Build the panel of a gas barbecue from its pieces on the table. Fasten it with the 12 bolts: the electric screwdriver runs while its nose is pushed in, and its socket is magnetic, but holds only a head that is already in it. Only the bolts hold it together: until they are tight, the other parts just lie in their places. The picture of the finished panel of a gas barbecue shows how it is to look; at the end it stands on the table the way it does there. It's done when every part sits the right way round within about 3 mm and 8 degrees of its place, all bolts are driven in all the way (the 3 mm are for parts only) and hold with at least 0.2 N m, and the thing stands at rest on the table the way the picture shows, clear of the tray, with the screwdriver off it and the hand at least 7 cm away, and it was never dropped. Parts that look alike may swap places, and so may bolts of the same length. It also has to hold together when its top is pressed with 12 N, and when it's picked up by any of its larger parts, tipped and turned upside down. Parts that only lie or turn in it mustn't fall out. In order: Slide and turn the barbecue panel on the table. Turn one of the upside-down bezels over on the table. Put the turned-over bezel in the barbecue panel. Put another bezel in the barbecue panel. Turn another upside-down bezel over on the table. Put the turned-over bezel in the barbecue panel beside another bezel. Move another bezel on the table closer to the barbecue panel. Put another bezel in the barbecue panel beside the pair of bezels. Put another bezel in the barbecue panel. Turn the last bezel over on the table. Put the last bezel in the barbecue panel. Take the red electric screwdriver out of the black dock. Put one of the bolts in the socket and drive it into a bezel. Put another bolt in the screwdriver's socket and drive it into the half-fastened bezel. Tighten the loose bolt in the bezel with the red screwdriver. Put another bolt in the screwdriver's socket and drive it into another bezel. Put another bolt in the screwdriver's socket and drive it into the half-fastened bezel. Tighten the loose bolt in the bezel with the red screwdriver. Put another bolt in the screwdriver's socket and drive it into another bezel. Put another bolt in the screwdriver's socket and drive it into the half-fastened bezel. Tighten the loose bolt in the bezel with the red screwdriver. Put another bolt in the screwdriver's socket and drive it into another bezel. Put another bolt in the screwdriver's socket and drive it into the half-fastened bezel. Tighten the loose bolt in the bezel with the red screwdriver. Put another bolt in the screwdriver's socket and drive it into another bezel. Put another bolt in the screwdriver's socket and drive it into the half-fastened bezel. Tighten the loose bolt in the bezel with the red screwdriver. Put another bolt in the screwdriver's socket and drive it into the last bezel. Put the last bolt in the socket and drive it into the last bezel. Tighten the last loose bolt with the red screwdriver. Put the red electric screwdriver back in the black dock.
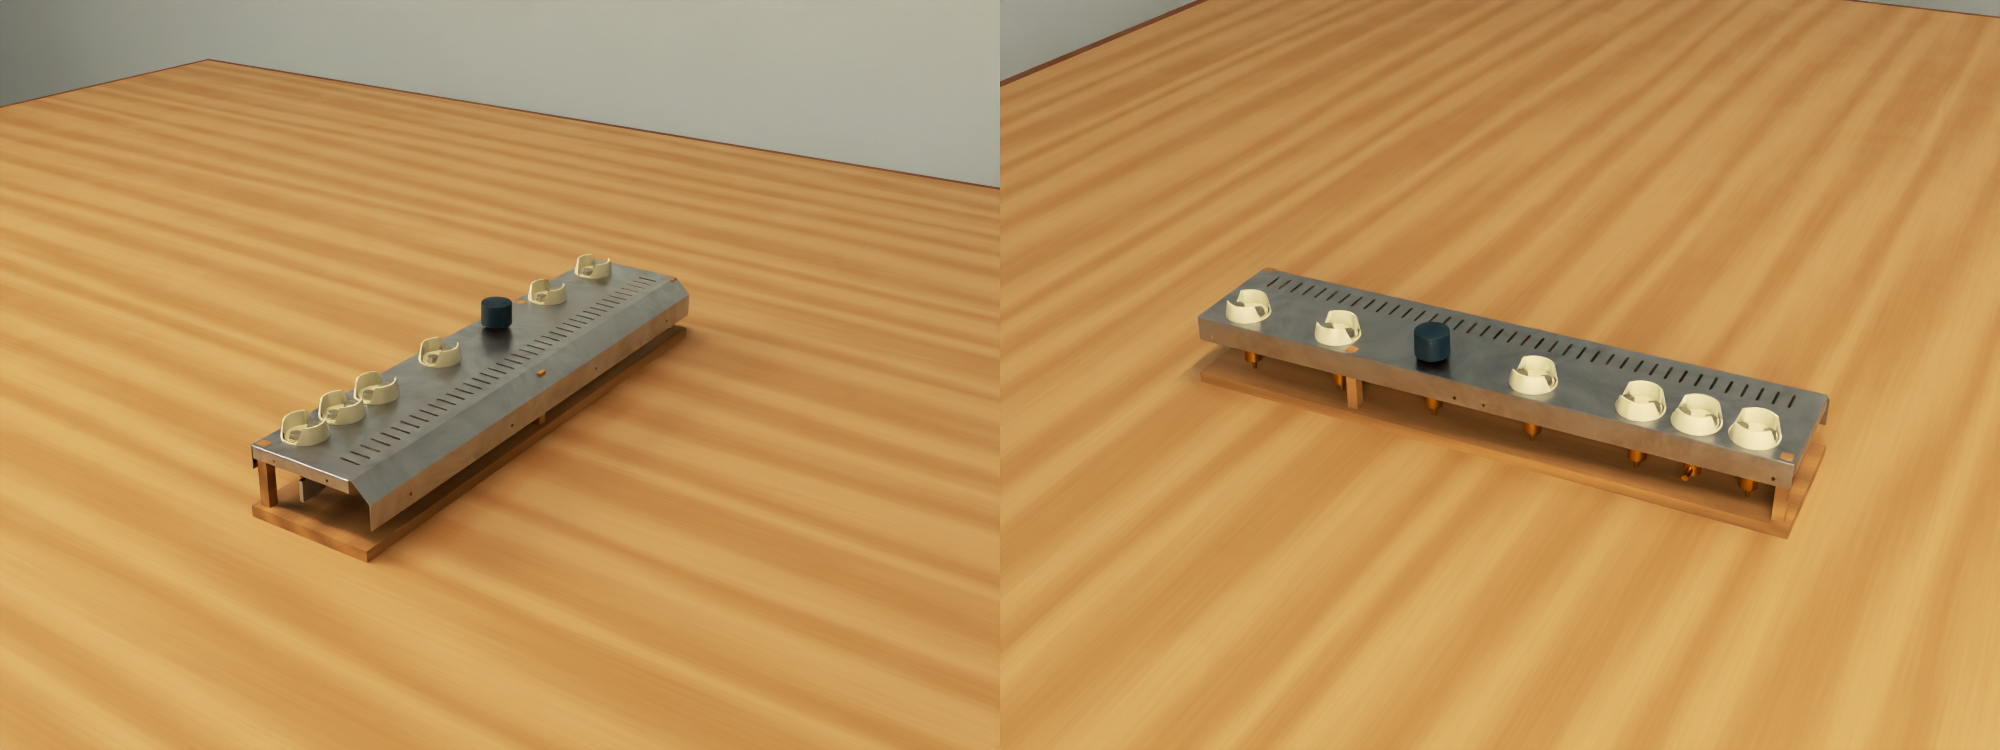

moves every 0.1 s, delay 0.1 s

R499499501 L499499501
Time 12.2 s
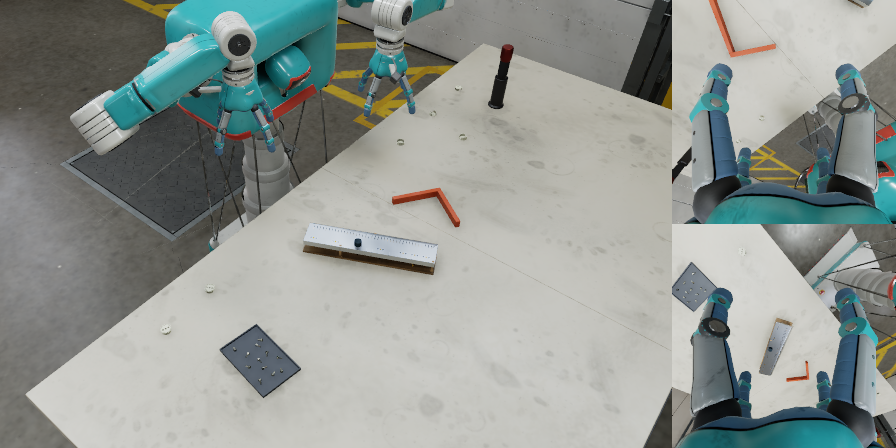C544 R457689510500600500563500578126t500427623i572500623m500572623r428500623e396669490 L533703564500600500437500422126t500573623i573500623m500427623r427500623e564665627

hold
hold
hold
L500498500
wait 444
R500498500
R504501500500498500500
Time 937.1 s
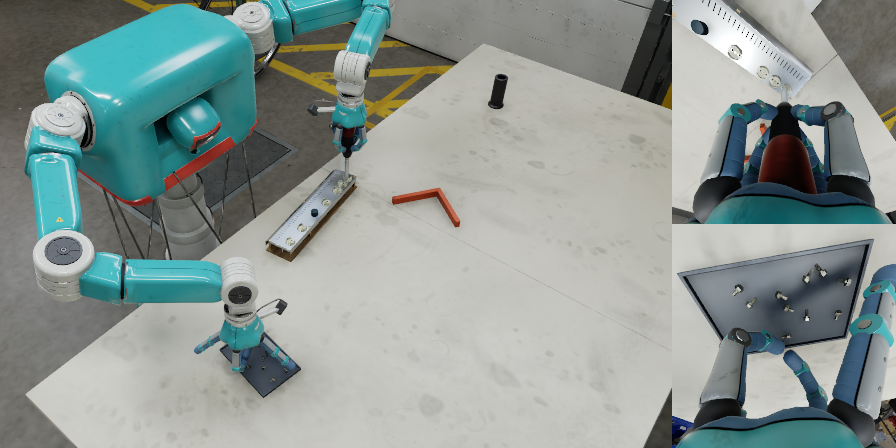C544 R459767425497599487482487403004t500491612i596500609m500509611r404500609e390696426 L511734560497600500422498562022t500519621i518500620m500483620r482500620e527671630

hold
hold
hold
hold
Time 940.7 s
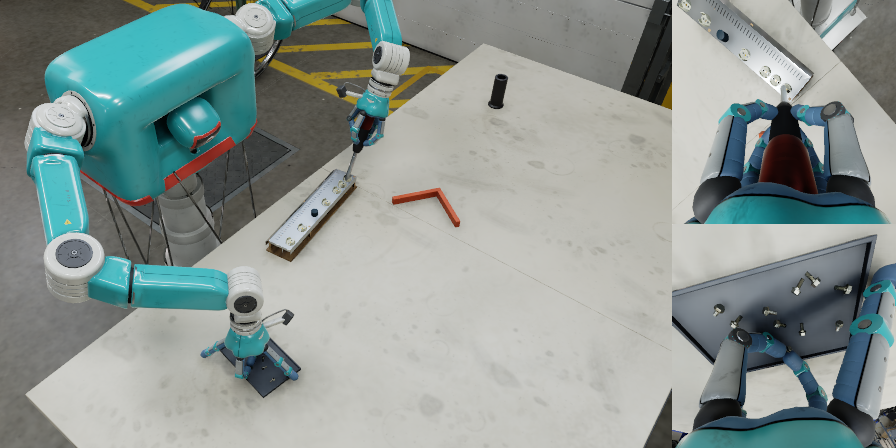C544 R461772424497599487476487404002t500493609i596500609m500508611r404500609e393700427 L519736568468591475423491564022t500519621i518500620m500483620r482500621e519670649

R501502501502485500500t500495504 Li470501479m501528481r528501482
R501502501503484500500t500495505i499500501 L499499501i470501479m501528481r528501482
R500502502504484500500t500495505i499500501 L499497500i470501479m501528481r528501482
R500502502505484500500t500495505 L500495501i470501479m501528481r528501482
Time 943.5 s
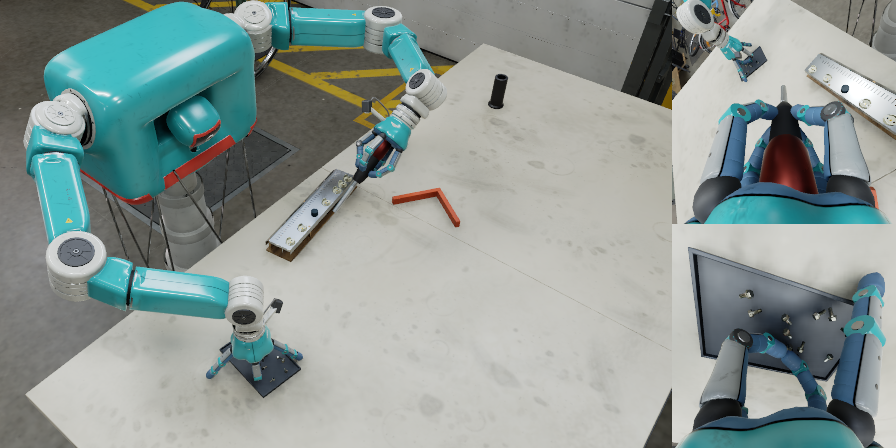C544 R464772425500600500524500403000t500494609i588500615m500506609r410500614e394699428 L520717516440563450428485568022t500519621i518500620m500483620r482500621e531684612

R499486500i496500503r506500504 Li470501478m501528481r528501482
R499485500i497500502r504500502 Li470501478m501528481r528501482
R499488500 Li470501478m501528481r528501482
R499493501i500500499r503500502 Li470501478m501528481r528502482
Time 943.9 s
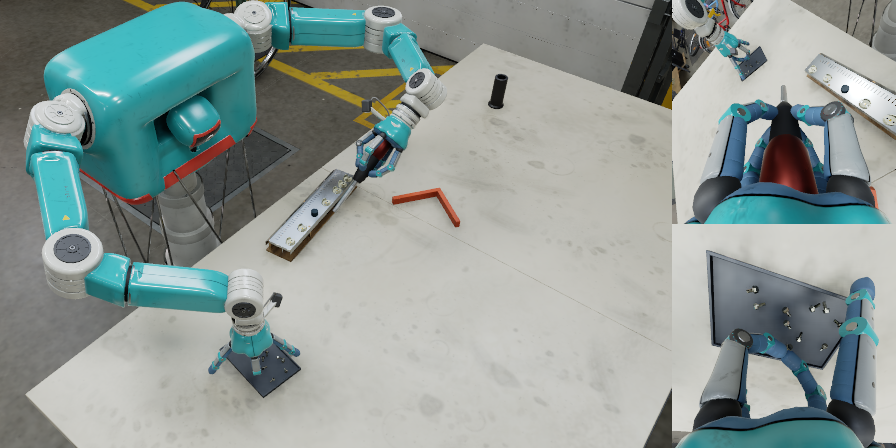C544 R464767425500600500525500403000t500494609i584500618m500506609r416500618e393696427 L520717516440563450428485568022t500519621i518500620m500483620r482500621e531684612

Ri500500499r505500503 Li470501478m501528481r528502482
Ri498500501 Li470501478m501528481r528502482
Ri494500503r502500501 Li470501478m501528481r528502482
Rr501500500 Li470501478m501528481r528502482
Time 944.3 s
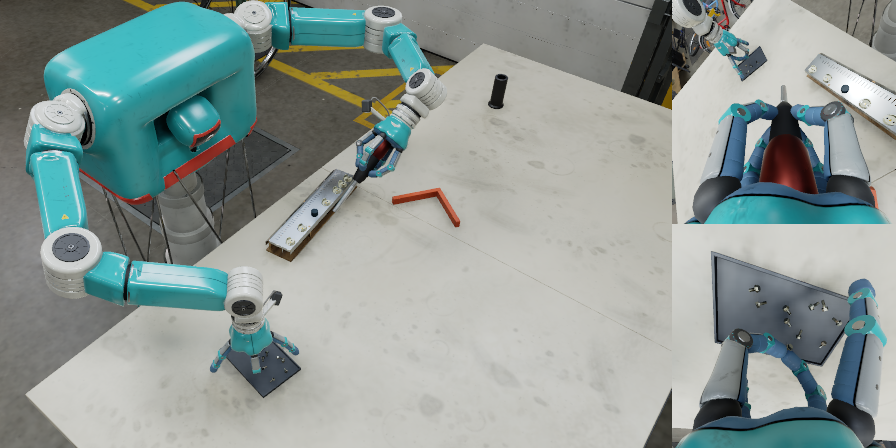C544 R464766425500600500525500403000t500494609i582500619m500506609r421500620e393696427 L520717516440563450428485568022t500519621i518500620m500483620r482500621e531684612

Rr501500500 Li470501478m501528481r528502482
Ri497500501r502500501 Li470501478m501528481r528502482
Rr503500501 Li470501478m501528481r528502482
Li470502478m501528481r528502482
Li470502478m501528481r528502482
Li470502478m501528481r528502482
Li470502478m501528481r528502482
Li470502478m501528481r528502482
Li470502478m501528481r528502482
Li470502478m501528481r528502482
Li470502478m501528481r528502482
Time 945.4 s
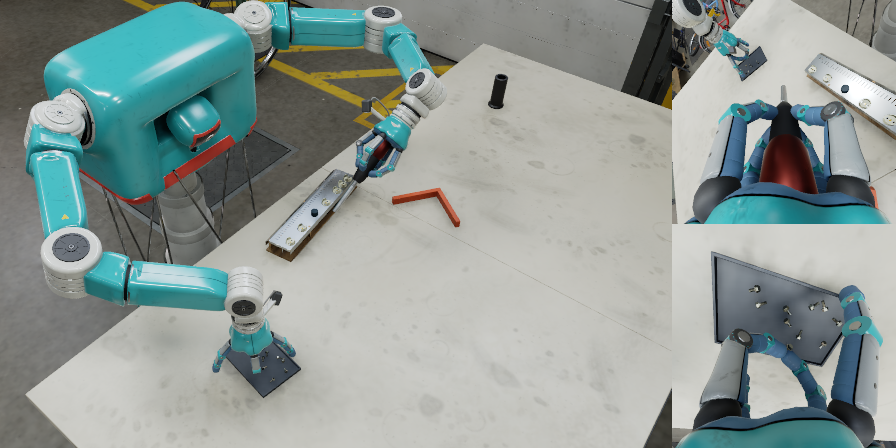C544 R464766426500600500525500403000t500494609i575500622m500506609r424500622e393696427 L520717516440563450428485568022t500519621i518500620m500483620r482500621e531684612

Li470502478m501528481r528502482
Li470502478m501528481r528502482
Li470502478m501528481r528502482
Li470502478m501528481r528502482
Li470502478m501528481r528502482
Li470502478m501528481r528502482
Li470502478m501528481r528502482
Li470502478m501528481r528502482
Li470502478m501528481r528502482
Li470502478m501528481r528502482
Li470502478m501528481r528502482
Li470502478m501528481r528502482
Li470502478m501528481r528502482
Li470502478m501528482r528502483
Li470502478m501528482r528502483
Li470502478m501528481r528502482
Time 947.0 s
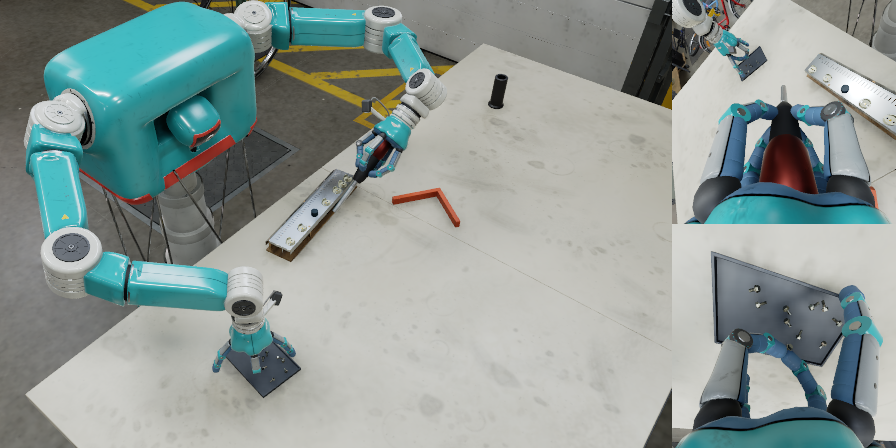C544 R464766425500600500525500403000t500494609i575500622m500506609r424500622e393696427 L520717516440563450428485568022t500519621i518500620m500483620r482500621e531684612

Li470502478m501528481r528502482
Li470502478m501528481r528502482
Li470502478m501528481r528502482
Li470502478m501528481r528502482
Li470502478m501528481r528502482
Li470502478m501528481r528502482
Li470502478m501528481r529502482
Li470502478m501528481r529502482
Li470502479m501528481r528502482
Li470502479m501528481r528502482
Li470502479m501528481r528502482
Li470502479m501528481r529502482
Li470502479m501528481r529502482
Li470502479m501528481r529502482
Li470502479m501528481r529502482
Li470502478m501528481r529502481
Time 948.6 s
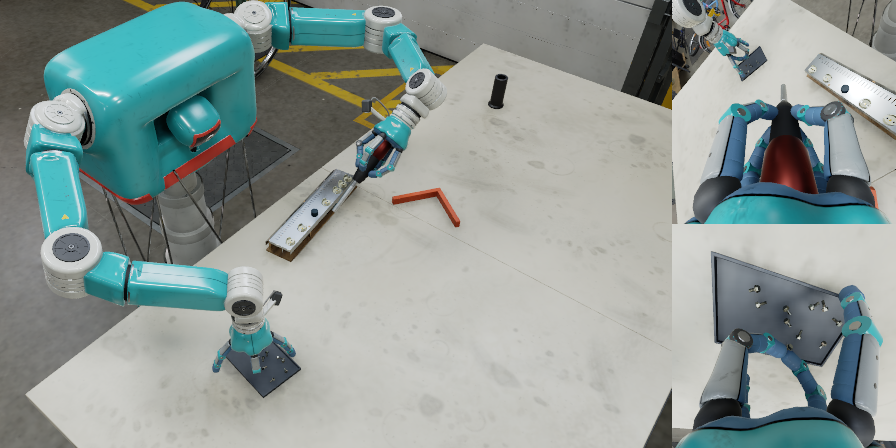C544 R464766426500600500525500403000t500494609i575500622m500506609r424500622e393696427 L520717516440563450428485568022t500519621i518500620m500483620r482500621e531684612

Li470502478m501528481r529502481
Li470502478m501528481r529502481
Li470502479m501528481r529502482
Li470502479m501528481r529502482
Li470502478m501528481r529502481
Li470502478m501528481r529502481
Li470502479m501528481r529502481
Li470502479m501528481r529502481
Li470502479m501528481r529502481
Li470502479m501528481r529502481
Li470502479m501528481r529502481
Li470502479m501528481r529502481
Li470502479m501528481r529503481
Li470502479m501528481r529503481
Li470502479m501528481r529503481
Li470502479m501528481r529503481
Li470502479m501528481r529503481
Li470502479m501528481r529503481
R500498501500500499500 Li470502479m501528481r529503481
R502496505501500498500 Li470502479m501528481r529503481
R504493512502499497500 L500497501i470502479m501528481r529503481
R506490520502498495500 L500497501500500499500i470502479m501528481r529503481
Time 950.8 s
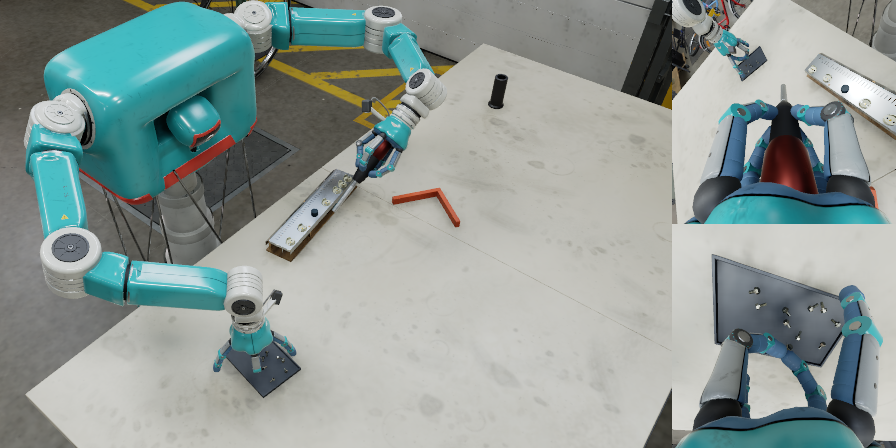C544 R464766426501600501525501403000t500494609i575500622m500506609r424500622e393696427 L520717516440563450428485568022t500519621i518500620m500483620r482500621e531684612

R509488528503497493500 L500497501i470502479m501528481r529503481
R512487535505496490500 Li470503479m501528481r529503481
R514486539505496489500 L500498502i470503479m501528481r529503481
R515486541505496489500 Li470503479m501528481r529503481
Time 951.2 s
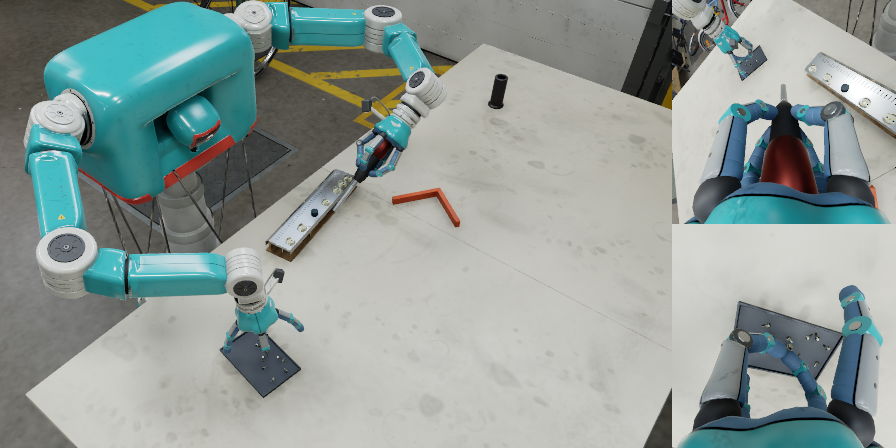C544 R469762438511599506529503404000t500494609i575500622m500506609r424500622e392695426 L520717516440563450428485568022t500519621i518500620m500483620r482500621e531684612

R516487543505495488500 Li470503479m501528481r529503481
R516488543505495488500 Li470503479m501528481r529503481
R516489543505496488500 L500497501i470503479m501528481r529503481
R516492543505496488500 Li470503479m501528481r529503481
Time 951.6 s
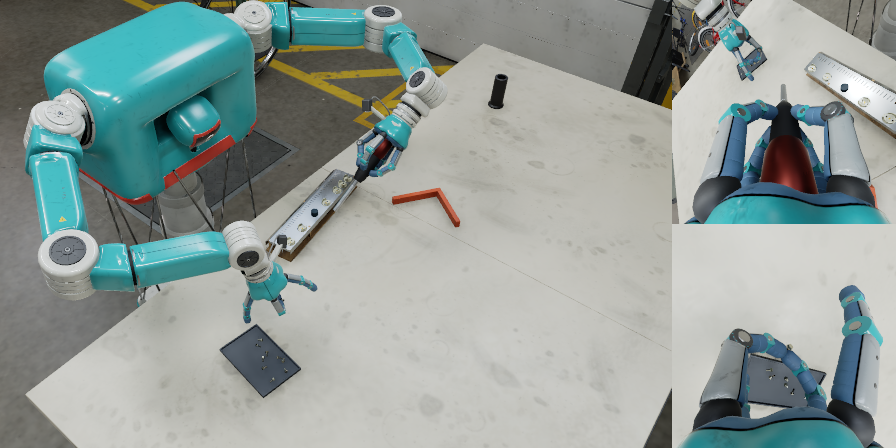C544 R476756456527595515536504407000t500494609i575500622m500506609r424500622e393697427 L521717516440563450428485568022t500519621i518500620m500483620r482500621e531684612

R515493543504496487500 Li470503479m501528481r529503481
R515494542504496487500 L500498501i470503479m501528481r529503481
R515494540504496488500 Li470503479m501528481r529503481
R513496535503496490500 L500497501i470503479m501528481r529503481
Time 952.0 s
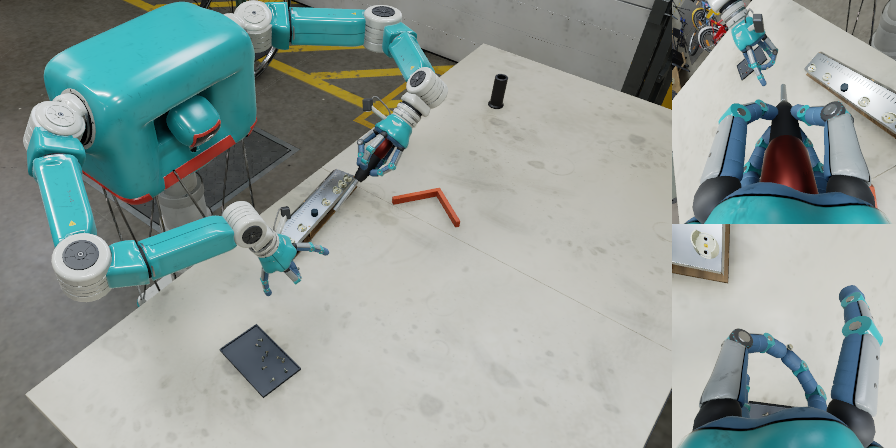C544 R484754475543587523542503409000t500494609i575500622m500506609r424500622e396702430 L521717517440563450428485568022t500519621i518500620m500483620r482500621e531684612

R510497529503497492500 L500498501i470503479m501528481r529503481
R506499519502499494500 L499501500500500499500i470503479m501528481r529503481
R504499511501499496500 L495505497i470503479m501528481r529503481
R501499505 L489511492501499499500i470503479m501528481r529503481e500502494
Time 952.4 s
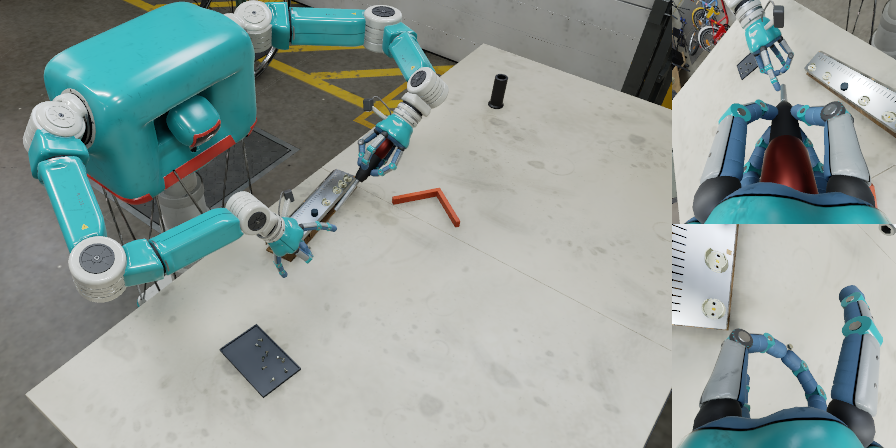C544 R489753488553580528546501411000t500494609i575500622m500506609r424500622e400707433 L521717517441563450428486568022t500519621i518500620m500483620r482500621e531684612

R500499501500500499500 L484516488i470503479m501528481r529503481
L483517487i470503479r529503481
R499499501 L484516488i470503479r529503481
R499498501 L489510492i470503479m501528480r529503480
